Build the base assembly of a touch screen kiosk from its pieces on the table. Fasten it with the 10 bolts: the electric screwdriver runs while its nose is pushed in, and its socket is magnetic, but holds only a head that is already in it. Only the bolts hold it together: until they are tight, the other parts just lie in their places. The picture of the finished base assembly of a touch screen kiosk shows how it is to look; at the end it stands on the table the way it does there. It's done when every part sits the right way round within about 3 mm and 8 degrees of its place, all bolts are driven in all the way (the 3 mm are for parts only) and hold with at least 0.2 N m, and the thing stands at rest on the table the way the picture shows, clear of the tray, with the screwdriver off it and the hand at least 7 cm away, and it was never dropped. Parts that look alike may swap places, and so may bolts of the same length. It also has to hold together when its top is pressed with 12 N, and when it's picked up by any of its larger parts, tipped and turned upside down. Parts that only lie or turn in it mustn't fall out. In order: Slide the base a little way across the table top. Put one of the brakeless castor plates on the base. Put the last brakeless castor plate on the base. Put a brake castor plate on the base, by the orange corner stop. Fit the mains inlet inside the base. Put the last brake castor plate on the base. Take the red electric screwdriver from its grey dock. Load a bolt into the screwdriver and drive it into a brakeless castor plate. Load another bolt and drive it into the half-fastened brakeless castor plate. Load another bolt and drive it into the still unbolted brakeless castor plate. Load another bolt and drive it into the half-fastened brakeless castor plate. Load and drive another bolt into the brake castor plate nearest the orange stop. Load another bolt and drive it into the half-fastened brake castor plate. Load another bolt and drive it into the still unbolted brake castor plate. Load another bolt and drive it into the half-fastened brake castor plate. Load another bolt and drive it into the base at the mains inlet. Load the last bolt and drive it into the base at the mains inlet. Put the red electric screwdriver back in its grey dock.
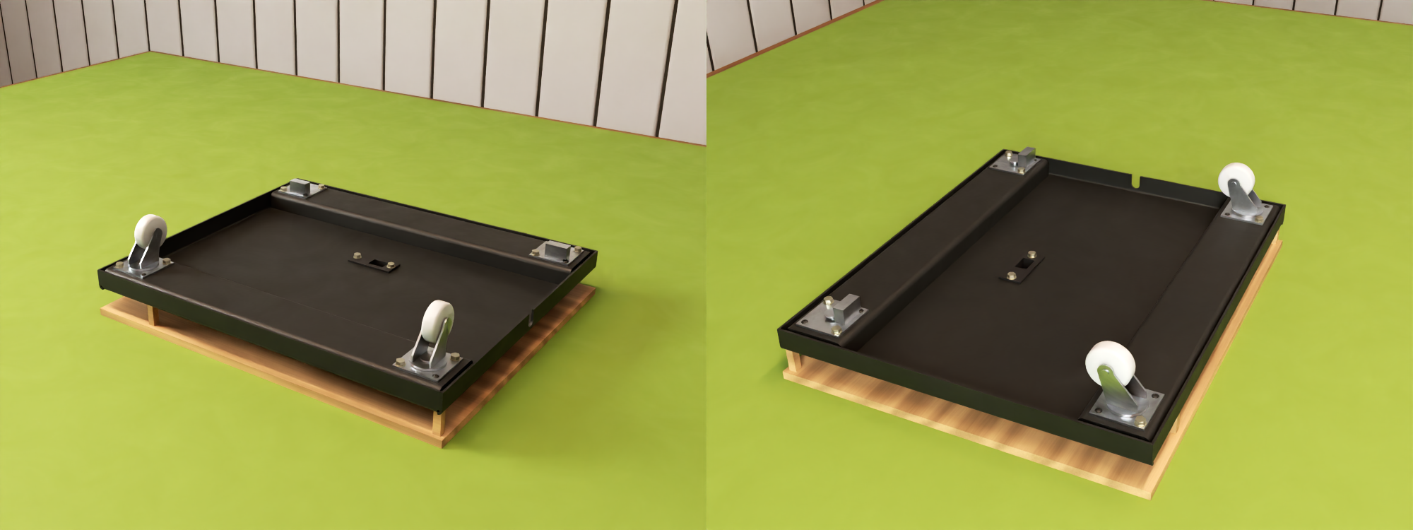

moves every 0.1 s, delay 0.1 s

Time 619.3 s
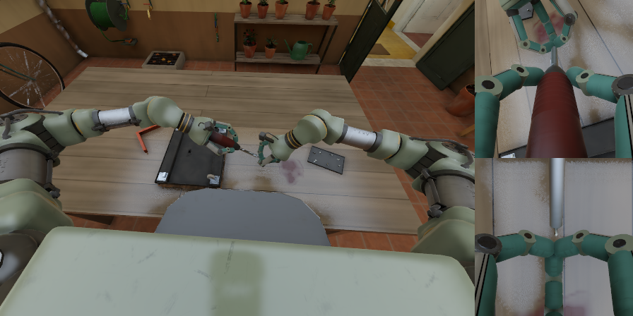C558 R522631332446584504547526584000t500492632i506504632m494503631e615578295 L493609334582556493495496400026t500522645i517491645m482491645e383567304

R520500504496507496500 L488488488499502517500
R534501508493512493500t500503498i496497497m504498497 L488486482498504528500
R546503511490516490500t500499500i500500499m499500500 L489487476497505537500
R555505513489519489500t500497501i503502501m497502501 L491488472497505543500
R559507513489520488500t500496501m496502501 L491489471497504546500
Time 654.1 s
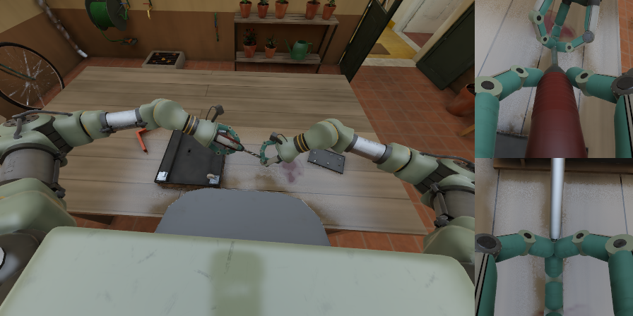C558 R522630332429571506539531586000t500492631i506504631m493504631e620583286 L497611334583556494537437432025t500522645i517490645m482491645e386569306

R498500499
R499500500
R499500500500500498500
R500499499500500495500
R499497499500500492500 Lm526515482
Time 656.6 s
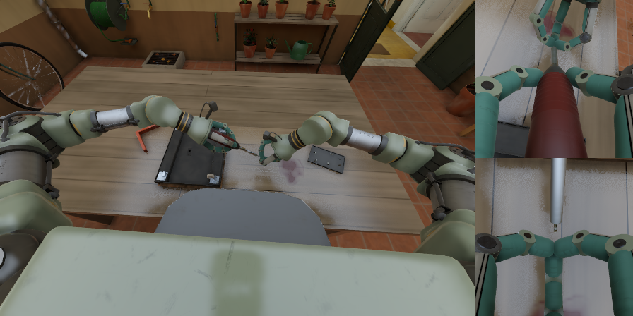C558 R522630332440580506544526586000t500492632i506504632m493504631e617578292 L493608334583555494537437432025t500522645i517489645m482491645e383568303

Ri494496495m506497496
Rt500505497m506497496
hold
Ri494497496
hold
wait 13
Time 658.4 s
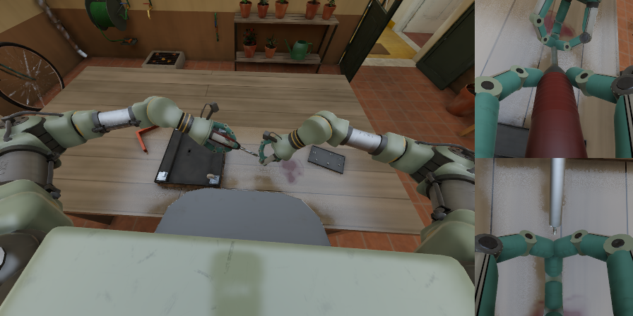C558 R522630332440580506544526586000t500493631i506503631m494503631e617578292 L494608334583555494537437432025t500522645i517490645m482491645e383568304

Li475517482
hold
hold
hold
Li475517481m527514481
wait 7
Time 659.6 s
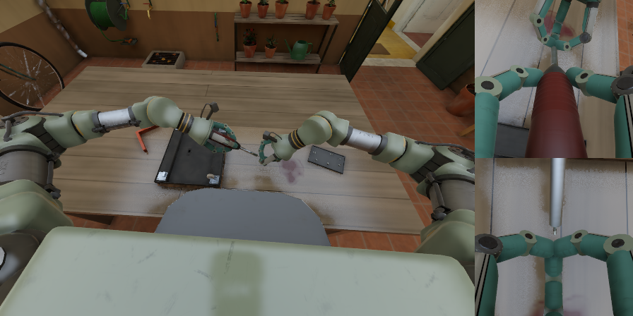C558 R522630332440580506544526586000t500493631i506503631m494503631e617578292 L494608334583555494537437432025t500522645i517490645m482491645e383568304

hold
hold
hold
hold
hold
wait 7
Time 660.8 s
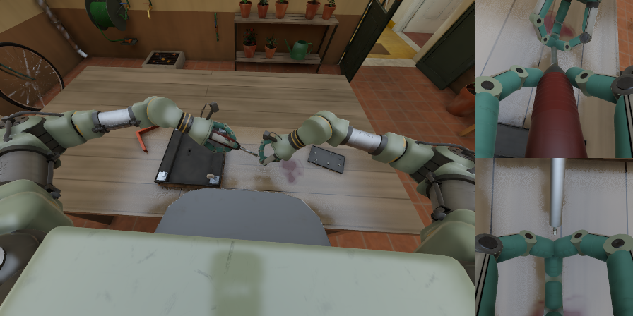C558 R522630332440580506544526586000t500493631i506503631m494503631e617578292 L494608334583555494537437432025t500522645i517490645m483491645e383568304

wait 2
L499497499
L496495499500500501500
R503499499500500499500t500502499i496498498m504498498 L492493498500499503500
R511499499501499497500t500504498i495497496m506497497 L483488494498499510500m526515481
R522500500501498494500t500503499i496498498m504498498 L474485490496498519500
R538501501502497490500t500504497i494497496m506497496 L467484484494497531500
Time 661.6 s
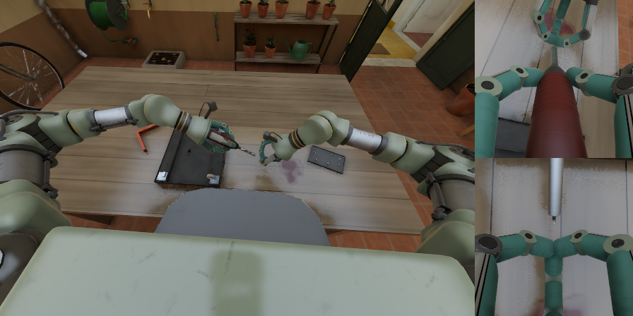C558 R523630332441581506544526586000t500493632i506503632m494503631e617578292 L491607334581558495540438432025t500522645i517490645m482491645e382566303

R551503502503496487500 L464486480492495540500
R560504502503495484500t500502498i496498497m504498497 L462488479493493545500
R563505502503495483500t500498500i501501500m499501500 L463490479494492546500
R563505501502495483500t500496501i504503501m497502501 L468495482496492540500
R563504500502495483500t500496501i504503501m496503501 L475499485497494531500
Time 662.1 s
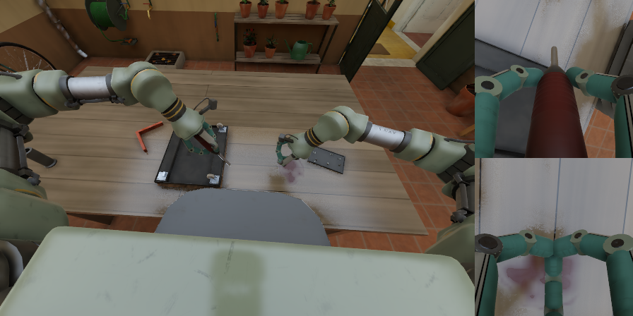C558 R543632334456590506542515589000t500492632i506503632m493503631e624570287 L476604326543590491571461441025t500522645i517490645m482491644e385544308

R563504499501494483500t500497500m497502501 L484503490498496520500
R562504498501494483500t500498500i503501500m497502500 L492504493
R561504499501494483500i502501500 L497503496
R559504501501494483500t500498500i502501500
R559504503501494483500
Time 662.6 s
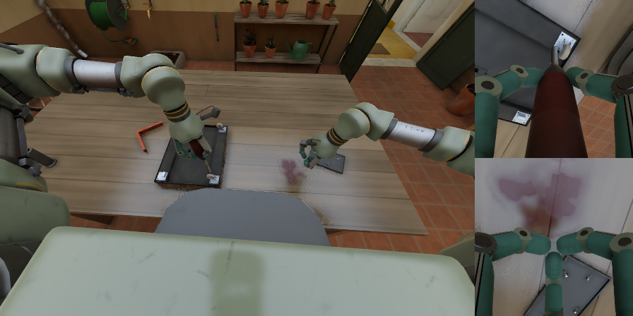C558 R572635334480598506536502593009t500488633i511506633m489506632e632561280 L469605322516598490582481447025t500522645i517490645m482491644e391536313

R559503505500494483500
R561503505500494483500
R561504504499495483500
R558511503499495484500
R551517502499495485500
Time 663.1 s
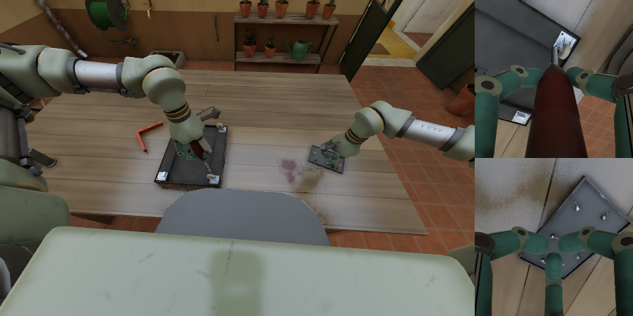C558 R598637337503600505528494596011t500486633i512507633m488507632e634557277 L469605322516598490582481447025t500522645i517490645m482491644e391536313

R538519501500496488500
R525516500500497492500
R513510499
hold
R501500498500500499500
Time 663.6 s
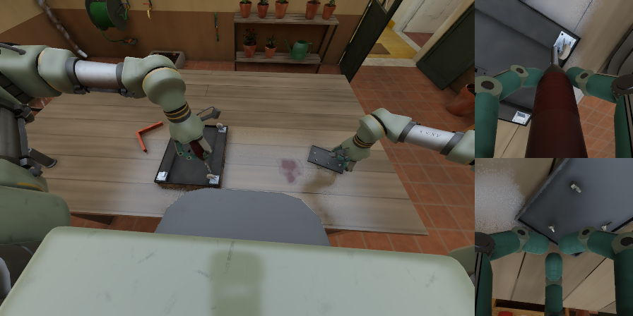C558 R611643337515599505522492597011t500486633i512507633m488507632e634558276 L468605322516598490582481447025t500522645i517490645m482491644e391536313

hold
hold
hold
hold
hold
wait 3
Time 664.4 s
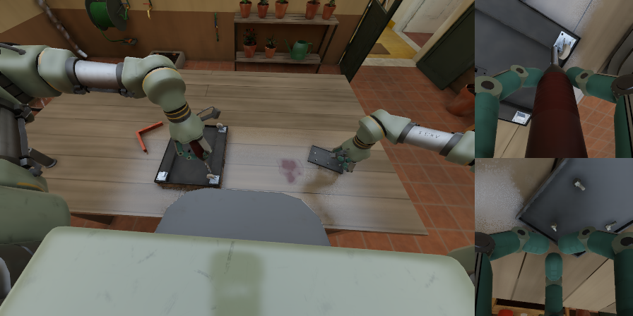C558 R612644337516599505522492597011t500486633i512507633m488507632e634559277 L469605322516598490582481447025t500522645i517490645m482491644e391537313

hold
hold
hold
hold
hold
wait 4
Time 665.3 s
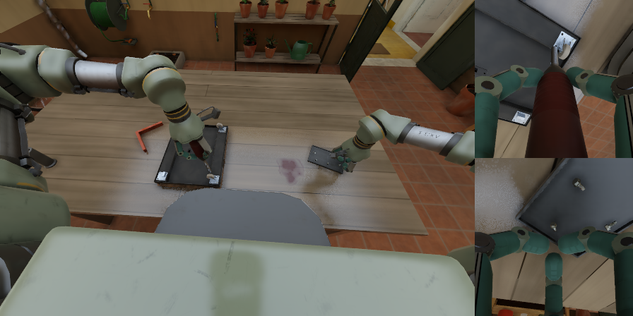C558 R612644337516599505522492597011t500486633i512507633m488507632e634559277 L469605322516598490582481447025t500522645i517490645m482491644e391537313

hold
hold
hold
hold
hold
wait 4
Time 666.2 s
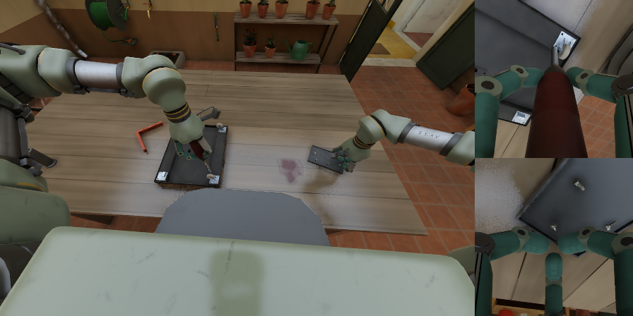C558 R612644337516599505522492597011t500486633i512507633m488507632e634559277 L469605322516598490582481447025t500522645i517490645m482491644e391537313

hold
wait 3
L500500498
L500503496
L500506494
L499507494
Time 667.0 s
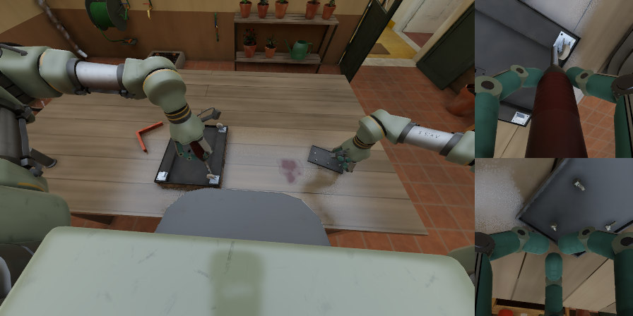C558 R612644337516599505522492597011t500486633i512507633m488507632e634559277 L469607321516598490582481447025t500522645i517490645m482491644e391537313

L499505495i475516481
L499503496
L500501497t500479489
L500501498
hold
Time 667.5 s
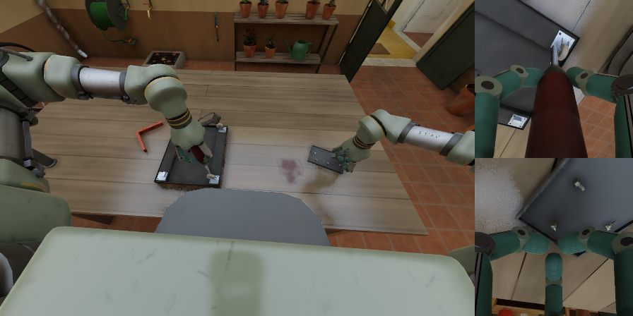C558 R612644337516599505522492597011t500486633i512507633m488507632e634559277 L469609320516598490582481447025t500522645i517490645m482491644e391539313

L500500499
L499499499
hold
L498498500
hold
L498498500
L498498500
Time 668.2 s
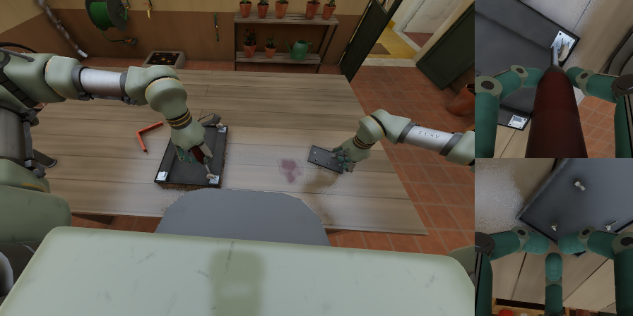C558 R612644337516599505522492597011t500486633i512507633m488507632e634559277 L469609321516598490582481447025t500522645i517490645m482491644e391539313

L497499500
L497499499501500500500
L500498498502500502500
L505498496504500504500e513492508
L509498494505500507500
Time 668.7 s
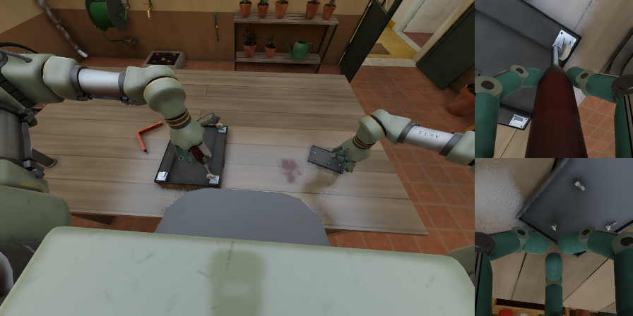C558 R612644337516599505522492597011t500486633i512507633m488507632e634559277 L468609321516598491582482447025t500522645i517490645m482491644e391539313

L511498493505500508500
L511498492506500509500
L511498492506500509500
L507499494
L504500496
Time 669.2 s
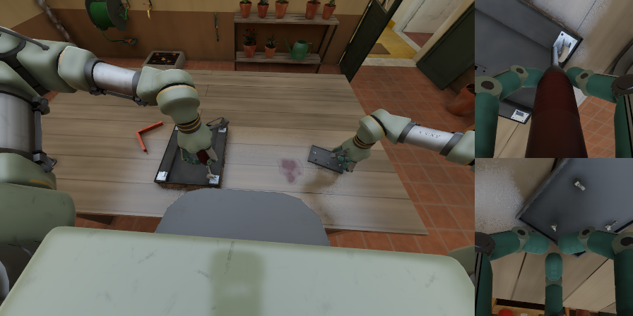C558 R612644337516599505522492597011t500486633i512507633m488507632e634558277 L472608319505600498584495446025t500522645i517490645m482491644e401534319

hold
hold
hold
L499500499
hold
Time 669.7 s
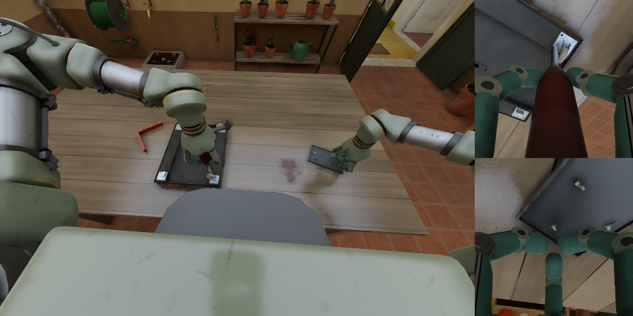C558 R612644337516599505522492597011t500486633i512507633m488507632e634558277 L473608318502600500584498446025t500522645i517490645m482491644e404533320

hold
L499500499500500500500
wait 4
L498499499
L498496499
L497491500499500499500
L496484502499500498500
L493477505497500495500
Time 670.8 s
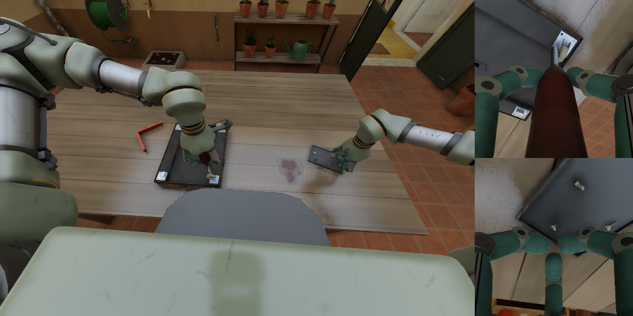C558 R612644337516599505522492597011t500486633i512507633m488507632e634558276 L473607318502600499584498445025t500522645i517490645m482491644e404532320

R499498499 L490476507495500492500
L488485508494500490500
L487497509494500490500
L490507507495500492500
L493510505497500495500
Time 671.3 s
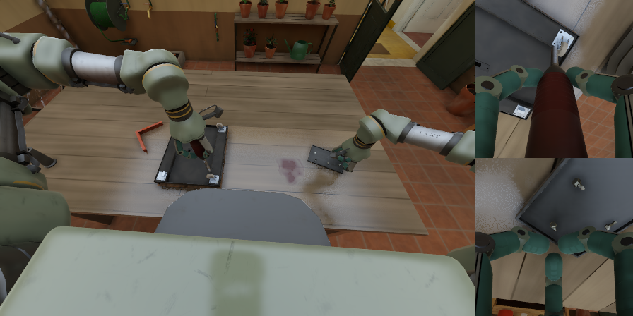C558 R612644337516599505522492597011t500486633i512507633m488507632e634558277 L469602321513599492583485446025t500522645i517490645m482491644e394532314

hold
L498503500
hold
hold
hold
hold
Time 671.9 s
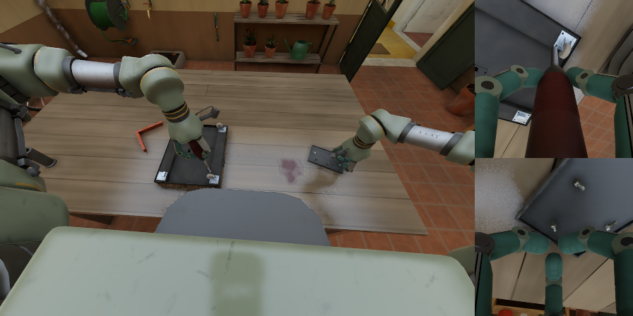C558 R612644337516599505522492597011t500486633i512507633m488507632e634558277 L468605322516598490582481446025t500522645i517490645m482491644e391536312

hold
Li475517481
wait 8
Lm527514481
hold
hold
hold
hold
hold
hold
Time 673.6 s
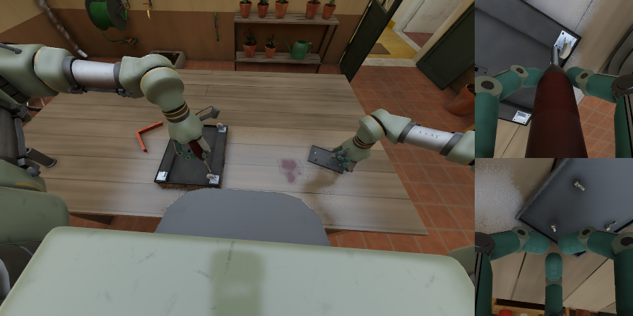C558 R612644337516599505522492597011t500486633i512507633m488507632e634558277 L468605322516598490582481446025t500522645i517490645m483491644e391536312

hold
L500500497
L500502496
L501505495
L501506495
L501506495
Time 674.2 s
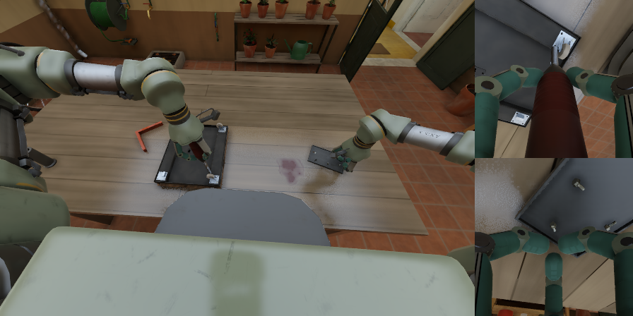C558 R612644337516599505522492597011t500486633i512507633m488507632e634558277 L468606321516598490582481446025t500522645i517490645m483491644e391537313

L500504496
L500502497
L500501498
L499501499
L499501499
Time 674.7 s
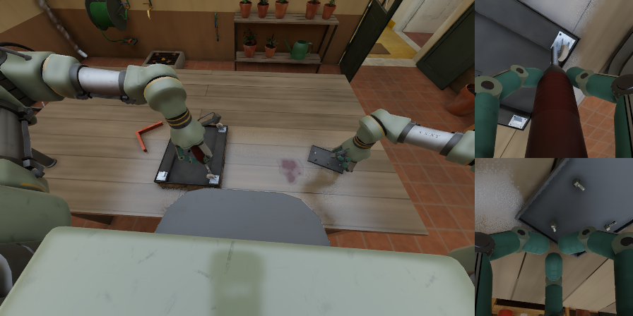C558 R612644337516599505522492597011t500486633i512507633m488507632e634558277 L469609321516598490582481446025t500522645i517490645m483491644e391538313

hold
L498499499
hold
L498499499
L498498500m526515481
L498498500
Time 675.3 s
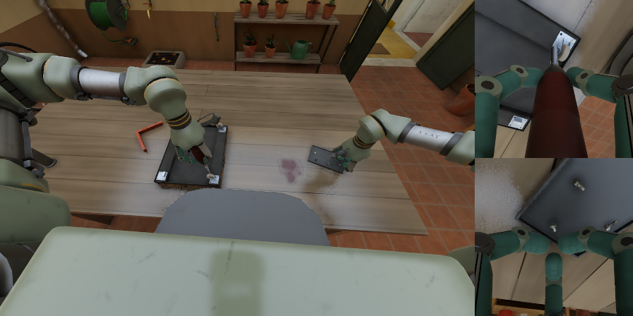C558 R612644337516599505522492597011t500486633i512507633m488507632e634558277 L468609321516598490582481447025t500522645i517490645m483491644e391539313

hold
L498498500
L501498498501500502500
L503497496503500504500
L507497493505500507500
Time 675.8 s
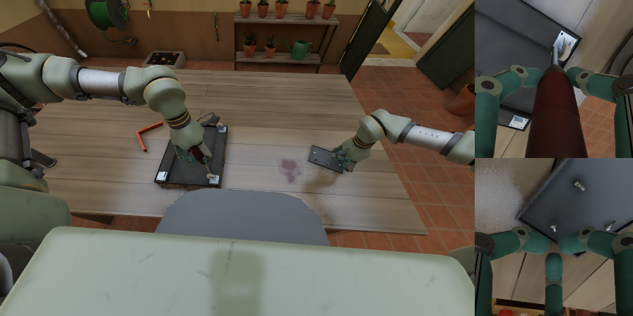C558 R612644337516599505522492597011t500486633i512507633m488507632e634558277 L468609321516598490582481447025t500522645i517490645m482491644e391539313

L509497492506500509500
L512497491506500510500
L512497491506500509500
L509498493504500507500
hold
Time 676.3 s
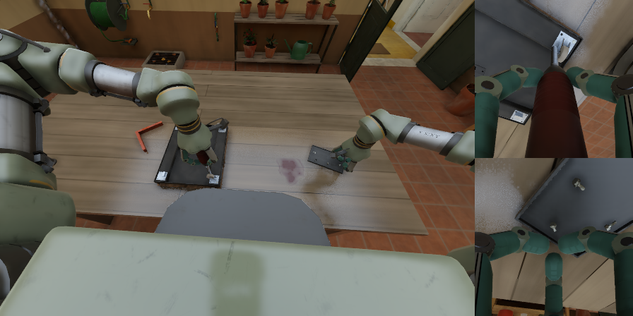C558 R612644337516599505522492597011t500486633i512507633m488507632e634558277 L472609318505600498584494446025t500522645i517490645m482491644e400535319

L501499498
hold
hold
L499498499
hold
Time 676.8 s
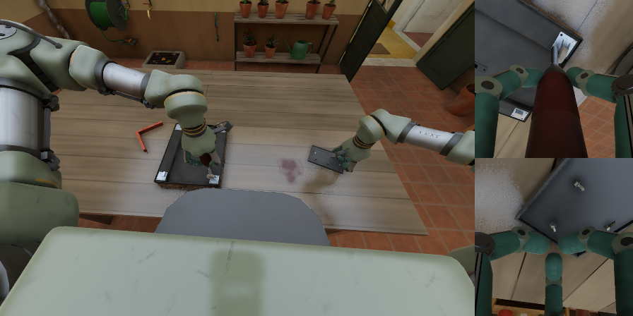C558 R612644337516599505522492597011t500486633i512507633m488507632e634558277 L473609318501600500584499446025t500522645i517490645m483491644e404534320

hold
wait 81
R499501499 L499499499
R499505499500499500500 L499501499
R499509499500498500500 L500504499
R499511499500497499500 L500507498t501479489
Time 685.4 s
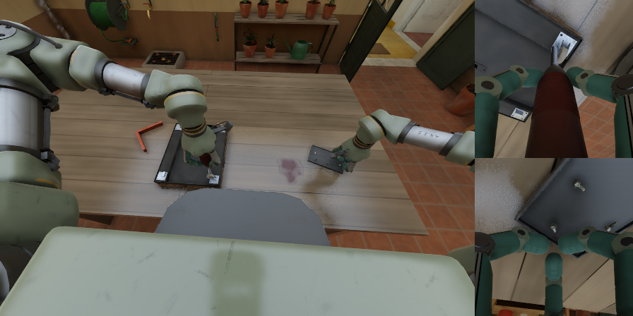C558 R612644337516599505522492597011t500486633i512507633m488507632e633559277 L473609318501600499584498446025t500522645i517490645m483491644e404534321

R499510500 L500507498t501479489
R499507501 L499507498t501479489
R498503503 L499506498t501479489
R497501503 Lt501479489
R497500503 Lt501479489
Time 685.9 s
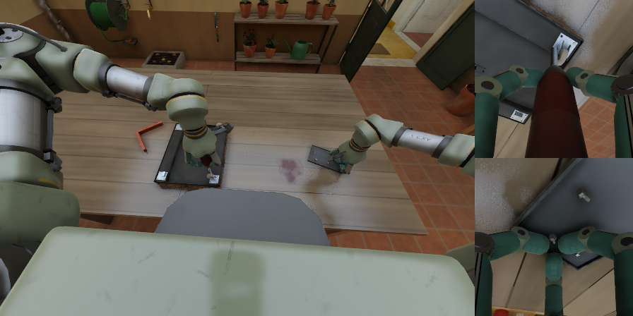C558 R612649338517598505519492598011t500486633i512507633m488507632e632561278 L473611318501600500584499446025t500522645i517490645m483491644e405535321

R498501502 Lt501479489
R498501501 Lt501479489
Lt501479489
R499501499i501501501 Lt501479489
Ri500500501 Lt501479489
